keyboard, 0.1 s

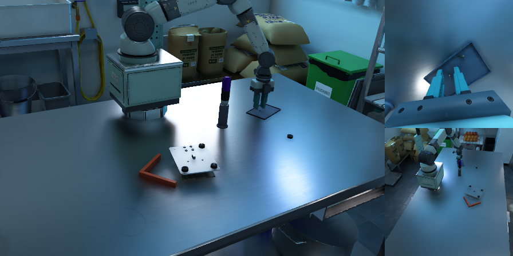R 344 722 1637, 0 100 0, 93 0 37, 26. Camera 749, 3 46 89, 100 -6 0

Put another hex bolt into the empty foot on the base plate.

> x6
